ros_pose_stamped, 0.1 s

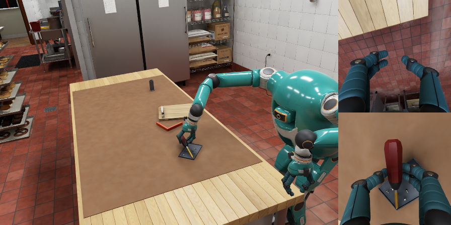R 631 -244 806, 26 -26 -93, -97 -9 -25, 24, tips 0 -21 145, 12 21 146, -12 21 146. L 411 399 893, 0 0 -100, -96 27 0, 29, tips 0 24 145, 12 -22 146, -12 -23 146. Base. Camera 1093 1001 1669, -26 -85 -45, -94 33 -7
right_pose: {position: {x: 0.6308, y: -0.2444, z: 0.8060}, orientation: {x: 0.713, y: -0.676, z: 0.188, w: 0.005}}
right_gripper: {position: 0.0243}
right_thumb: {thumb_x: 0.0000, thumb_y: -0.0208, thumb_z: 0.1447}
right_index: {index_x: 0.0115, index_y: 0.0206, index_z: 0.1460}
right_middle: {middle_x: -0.0115, middle_y: 0.0206, middle_z: 0.1461}
left_pose: {position: {x: 0.4106, y: 0.3986, z: 0.8930}, orientation: {x: -0.603, y: 0.797, z: -0.001, w: 0.001}}
left_gripper: {position: 0.0293}
left_thumb: {thumb_x: 0.0000, thumb_y: 0.0239, thumb_z: 0.1455}
left_index: {index_x: 0.0115, index_y: -0.0223, index_z: 0.1464}
left_middle: {middle_x: -0.0115, middle_y: -0.0227, middle_z: 0.1464}
base: {forward: 0.0000, left: 0.0000, turn_left: 0.000}

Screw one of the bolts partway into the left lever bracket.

right_pose: {position: {x: 0.6310, y: -0.2424, z: 0.8069}, orientation: {x: 0.713, y: -0.675, z: 0.188, w: 0.005}}
right_gripper: {position: 0.0096}
right_thumb: {thumb_x: 0.0000, thumb_y: 0.0011, thumb_z: 0.1353}
right_index: {index_x: 0.0115, index_y: 0.0027, index_z: 0.1391}
right_middle: {middle_x: -0.0115, middle_y: 0.0031, middle_z: 0.1399}
left_pose: {position: {x: 0.4103, y: 0.3984, z: 0.8932}, orientation: {x: -0.604, y: 0.797, z: -0.002, w: 0.000}}
left_thumb: {thumb_x: 0.0000, thumb_y: 0.0238, thumb_z: 0.1455}
left_index: {index_x: 0.0115, index_y: -0.0232, index_z: 0.1463}
left_middle: {middle_x: -0.0115, middle_y: -0.0228, middle_z: 0.1464}
base: {forward: -0.0001, left: -0.0001, turn_left: 0.000}
